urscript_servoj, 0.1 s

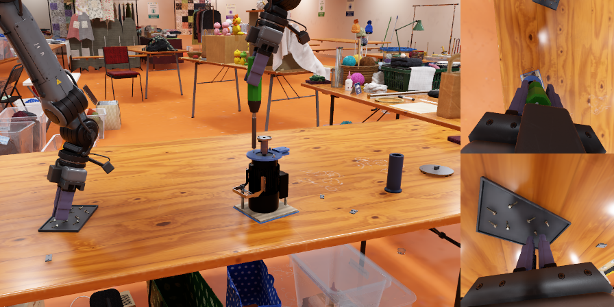R joints 23 45 -114 78 -14 -46 -158, 105 -390 789, 2 -32 -95, 100 5 0, 12. L joints 69 32 -103 114 -58 -13 46, 299 42 1100, -16 -30 -94, -88 48 0, 37. Torso joints 718. Base. Camera 1160 -602 1236, -79 53 -29, 56 83 -1
servoj([0.4081, 0.7828, -1.9923, 1.3581, -0.2507, -0.8074, -2.7616]) # right
rq_move(224) # right
servoj([1.2005, 0.5653, -1.7997, 1.9903, -1.0191, -0.2220, 0.8032]) # left
rq_move(155) # left
set_torso([0.718])
set_base([0.000, 0.000, 0.0000])

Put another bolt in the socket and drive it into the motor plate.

servoj([1.1988, 0.5656, -1.8001, 1.9886, -1.0173, -0.2223, 0.8000]) # left
rq_move(182) # left
set_base([0.000, 0.000, 0.0001])
